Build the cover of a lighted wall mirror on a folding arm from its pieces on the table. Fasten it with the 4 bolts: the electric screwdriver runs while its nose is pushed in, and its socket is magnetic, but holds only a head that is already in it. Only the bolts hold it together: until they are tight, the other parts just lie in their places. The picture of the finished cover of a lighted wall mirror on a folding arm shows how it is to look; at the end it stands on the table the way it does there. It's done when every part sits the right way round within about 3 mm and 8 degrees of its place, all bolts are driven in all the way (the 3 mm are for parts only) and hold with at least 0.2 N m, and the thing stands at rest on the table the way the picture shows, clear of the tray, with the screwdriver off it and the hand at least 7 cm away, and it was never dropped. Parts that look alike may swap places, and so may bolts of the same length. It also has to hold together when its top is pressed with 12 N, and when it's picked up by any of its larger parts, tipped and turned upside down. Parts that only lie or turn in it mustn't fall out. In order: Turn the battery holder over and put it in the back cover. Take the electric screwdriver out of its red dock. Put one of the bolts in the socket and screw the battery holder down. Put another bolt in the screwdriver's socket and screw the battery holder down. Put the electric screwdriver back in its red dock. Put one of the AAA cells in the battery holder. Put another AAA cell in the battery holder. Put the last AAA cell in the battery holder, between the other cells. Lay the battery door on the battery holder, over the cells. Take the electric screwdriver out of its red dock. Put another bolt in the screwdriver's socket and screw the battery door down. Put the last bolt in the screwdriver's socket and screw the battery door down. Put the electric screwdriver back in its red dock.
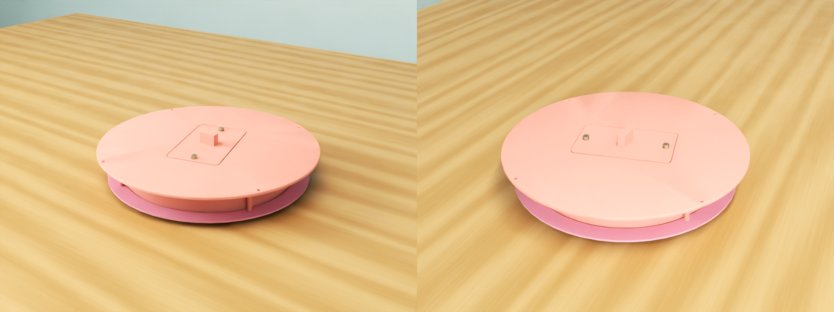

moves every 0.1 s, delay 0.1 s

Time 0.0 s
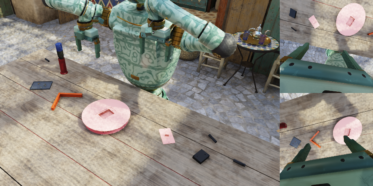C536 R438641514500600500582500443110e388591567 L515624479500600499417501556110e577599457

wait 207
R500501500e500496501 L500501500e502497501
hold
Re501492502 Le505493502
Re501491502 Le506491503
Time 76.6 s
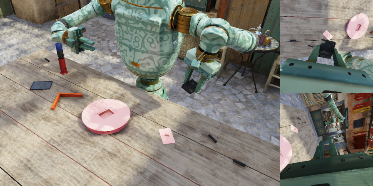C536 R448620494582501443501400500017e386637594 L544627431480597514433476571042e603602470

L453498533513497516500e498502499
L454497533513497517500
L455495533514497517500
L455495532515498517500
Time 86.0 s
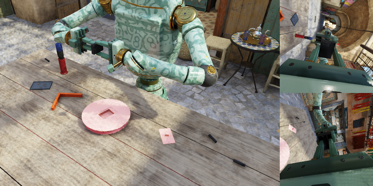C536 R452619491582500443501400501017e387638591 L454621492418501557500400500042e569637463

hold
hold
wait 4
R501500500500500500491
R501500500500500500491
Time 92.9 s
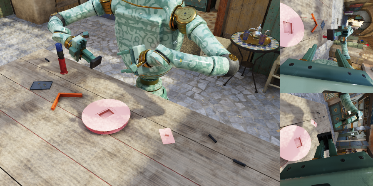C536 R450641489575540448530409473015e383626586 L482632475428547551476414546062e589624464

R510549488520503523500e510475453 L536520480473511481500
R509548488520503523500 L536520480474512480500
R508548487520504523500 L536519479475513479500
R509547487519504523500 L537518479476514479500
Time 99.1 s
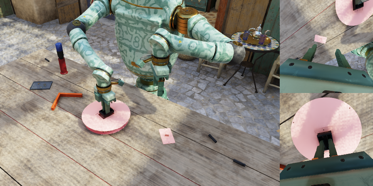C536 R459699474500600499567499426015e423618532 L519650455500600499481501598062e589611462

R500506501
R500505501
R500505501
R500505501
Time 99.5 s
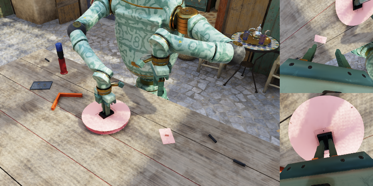C536 R459701474500600499567499426015e423619533 L519650455500600499481501598062e589611462

R500505501
R500505500
R500504500
R500504500
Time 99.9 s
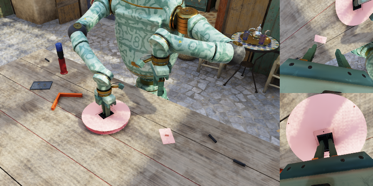C536 R459704474501600499567499426015e424621533 L519650455500600499481501598062e589611462

R500500501
hold
hold
hold
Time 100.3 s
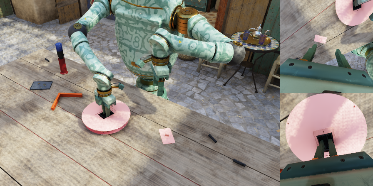C536 R459704474500600499567499426015e424621533 L518650455500600499481501598062e589611462

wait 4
R499501500
R499502500
R500502500
hold
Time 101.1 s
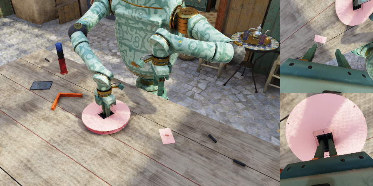C536 R459704474501600499567499426015e424621533 L519650455500600499481501598062e589611462

R501502501
R500502501
R499502501
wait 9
R499502501500499501514
hold
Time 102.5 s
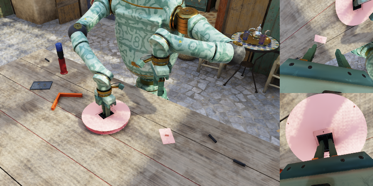C536 R459704474500600499567499426015e424621533 L519650455500600499481501598062e589611462

R500501501
R500497500500500500496
R500491501
R499483501
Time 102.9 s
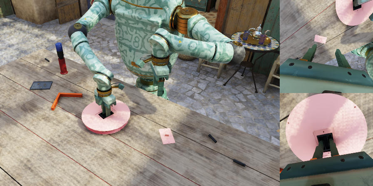C536 R459703474500600500568500426021e424621533 L518650455500600499481501598062e589611462

R499479501
R500481500
R501486500
R500492500
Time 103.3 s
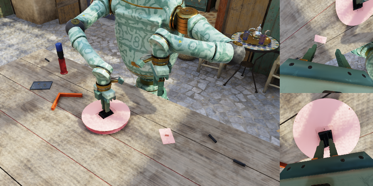C536 R459695475500600499568500426017e421615533 L519650455500600499481501598062e589611462

R500497501
hold
hold
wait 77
R500501500501500502500
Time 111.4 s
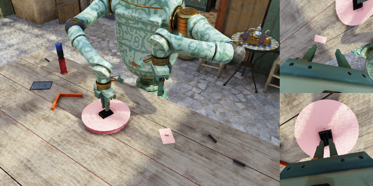C536 R459694475500600499568500426017e421615533 L519650455500600499481501598062e589611462

R500503499504499504500
R501505499509499508500
R501507498514498513500
R501506498513497513500
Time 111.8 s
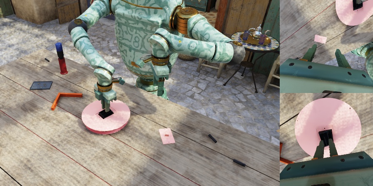C536 R459696474494600506568509427017e427616530 L518650455500600499481501598062e589611462

R502503499509498509500
R501501500505499505500
hold
hold
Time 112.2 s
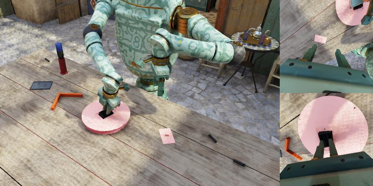C536 R459698474480596520567529432017e444620526 L519650455500600499481501598062e589611462

hold
hold
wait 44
R500501501
R500503501
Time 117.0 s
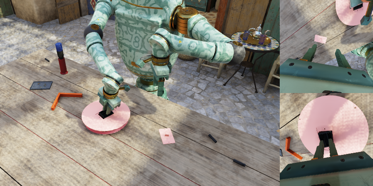C536 R459698474479596520567529432017e444620526 L519650455500600499481501598062e589611462

R500504501
R500505502
R500505502
R500504502
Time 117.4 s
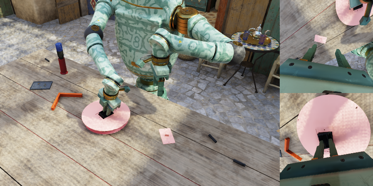C536 R459700474479596520567529432017e444621526 L519650455500600499481501598062e589611462

R500504501
R500499500
R500498500
hold
